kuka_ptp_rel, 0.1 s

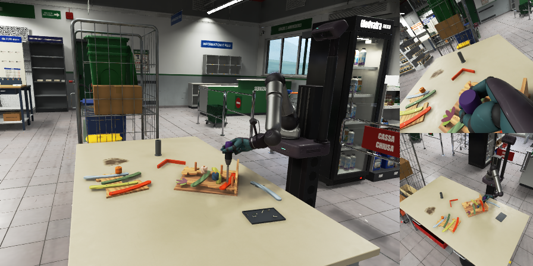R joints -29 48 18 86 103 -89 26, 594 179 205, 83 -24 -50, -28 -96 0, 0, tips 17 44 121, 23 58 124, 6 57 124, -10 44 56, -22 42 51. Torso joints 643. Base. Camera 1220 1292 573, -40 -89 -22, -92 40 3

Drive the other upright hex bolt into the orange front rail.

PTP_REL {A1 0.07, A2 0.11, A3 0.13, A4 -0.11, A5 0.17, A6 0.19, A7 0.02}
